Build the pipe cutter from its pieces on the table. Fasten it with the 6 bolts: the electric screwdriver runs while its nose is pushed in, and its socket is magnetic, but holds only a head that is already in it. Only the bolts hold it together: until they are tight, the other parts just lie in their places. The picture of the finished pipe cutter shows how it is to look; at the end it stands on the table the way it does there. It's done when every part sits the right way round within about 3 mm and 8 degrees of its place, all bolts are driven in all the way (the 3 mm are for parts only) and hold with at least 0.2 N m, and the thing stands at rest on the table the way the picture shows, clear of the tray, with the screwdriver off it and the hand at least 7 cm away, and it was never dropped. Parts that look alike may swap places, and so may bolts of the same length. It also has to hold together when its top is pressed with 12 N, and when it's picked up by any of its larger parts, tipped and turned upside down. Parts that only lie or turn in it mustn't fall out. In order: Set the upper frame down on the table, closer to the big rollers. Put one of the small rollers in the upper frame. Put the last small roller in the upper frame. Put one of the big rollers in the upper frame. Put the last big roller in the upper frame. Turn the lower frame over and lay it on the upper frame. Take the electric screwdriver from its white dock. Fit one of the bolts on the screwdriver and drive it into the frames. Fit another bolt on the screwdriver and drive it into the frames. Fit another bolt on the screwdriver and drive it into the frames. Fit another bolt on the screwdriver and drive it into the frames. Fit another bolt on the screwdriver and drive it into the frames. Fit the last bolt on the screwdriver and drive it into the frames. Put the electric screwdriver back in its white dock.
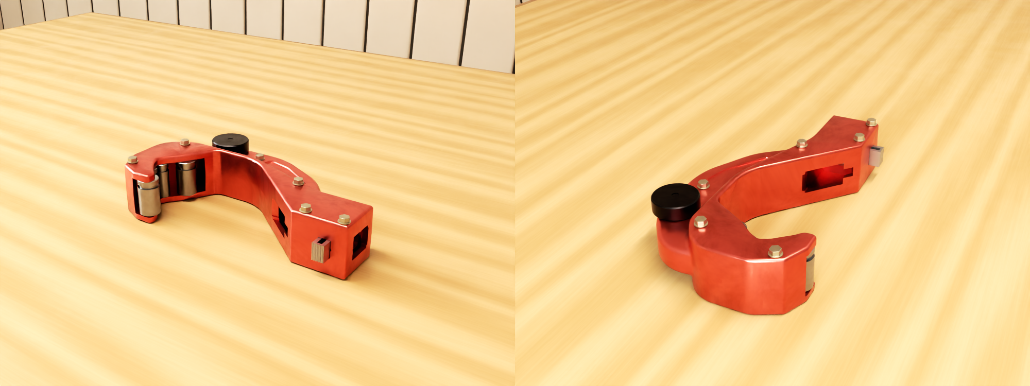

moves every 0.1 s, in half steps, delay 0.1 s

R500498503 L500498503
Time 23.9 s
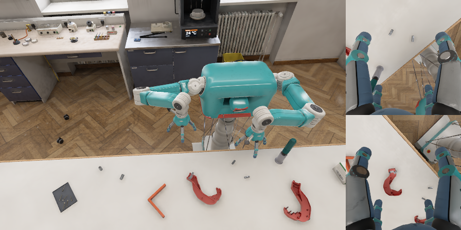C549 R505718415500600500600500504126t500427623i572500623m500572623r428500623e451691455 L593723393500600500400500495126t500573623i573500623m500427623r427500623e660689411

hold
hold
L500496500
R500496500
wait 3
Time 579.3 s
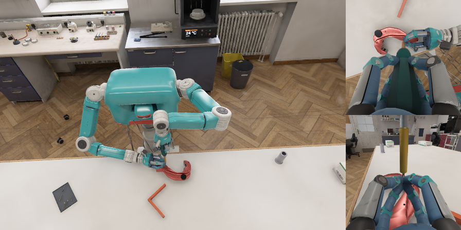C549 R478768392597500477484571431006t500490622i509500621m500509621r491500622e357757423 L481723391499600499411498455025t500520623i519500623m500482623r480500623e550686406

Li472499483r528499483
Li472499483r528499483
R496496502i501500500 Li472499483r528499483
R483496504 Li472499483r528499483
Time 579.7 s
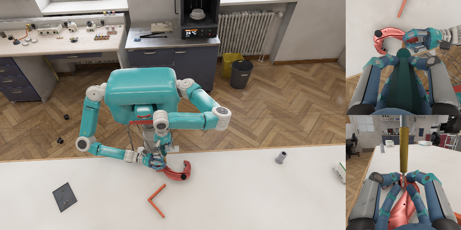C549 R478768392597500477484571431020t500484623i516500623m500517623r484500623e357757423 L481723391499600499411498455025t500520623i519500623m500482623r480500623e550686406

R472496507 Li472499483r528499483
R466500507500500503500 Li472499483r528499483
R472504510503500508500t500501500i499500500m500499500 Li472499483r528499483
R483504509505500518500e496550564 Li472499483r528499483
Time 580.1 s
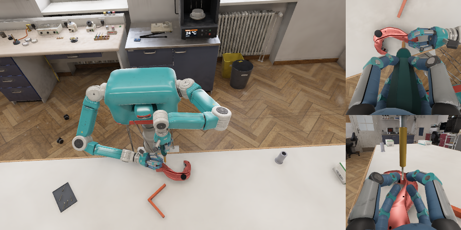C549 R472768393597502477483571431020t500484623i517500623m500517623r484500623e352756424 L481723391499600499411498455025t500520623i519500623m500482623r480500623e550686406

R490504508506500529500 Li472499483r528499483
R492506503507500534500i499500500m500499500r501500500e521540549 Li472498483r528499483
R492510500511500542500 L500502503i472498483r528499483
R493512499512502552500t500501500i499500500m500499500r502500500 L500514500i472498483r528499483
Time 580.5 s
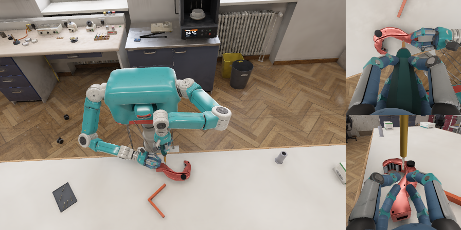C549 R470771394595524478468569435018t500484623i516500623m500516623r484500623e354766436 L481723391499600499411498455025t500520623i519500623m500482623r480500623e550686406

R493516499511502550500t500503499i496500498m500495498r505500498 L501522501i472498483r528499483
R493520502508502542500t500501500i499500500m500499500r501500500 L501526501i472498483r528498483
R494522503506500527500 L501526501i472498483r528498483
R497520503503500511500 L500524503i472498483r528498483
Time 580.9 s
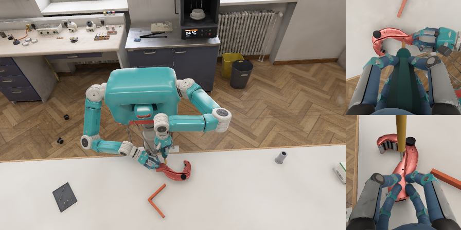C549 R468776394581555479445559440014t500486623i514500622m500513622r487500623e359764431 L481730391499600499411498455025t500520623i519500623m500482623r480500623e551689406

R497514503 L500514503i472498483r528498483
Li472498483r528498483
Li472498482r528498483
Li472498483r528498483
